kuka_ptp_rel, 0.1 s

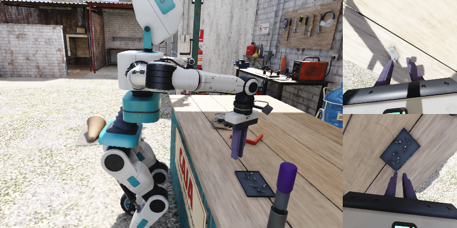R joints 120 73 -125 99 -82 83 78, 432 -436 87, 0 0 -100, -82 -57 0, 17. L joints 110 89 -112 71 -87 92 25, 340 651 71, -4 -6 -100, 69 -73 1, 44. Torso joints 272. Base. Camera 166 -1172 479, 2 95 -31, 100 -2 3

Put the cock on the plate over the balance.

L: PTP_REL {A1 -1.23, A2 -0.33, A3 -0.65, A4 -1.09, A5 0.84, A6 -1.64, A7 -0.90}
